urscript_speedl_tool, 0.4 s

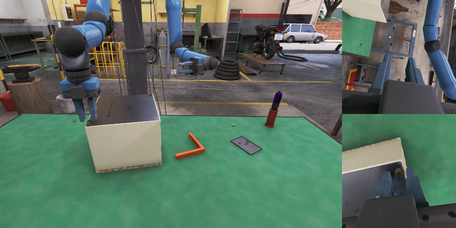R -264 269 496, 0 100 0, -99 0 -14, 26. L 58 214 944, -84 1 -54, -1 -100 0, 28. Base. Camera 492, 0 46 89, 100 -1 0

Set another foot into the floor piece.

speedl(in_tool([-0.075, 0.055, -0.055, 0.00, 0.00, 0.08]), a=5) # right
rq_move(163) # right
speedl(in_tool([0.000, 0.000, 0.000, 0.00, 0.00, 0.00]), a=5) # left
rq_move(180) # left
set_base([0.000, 0.000, 0.000])
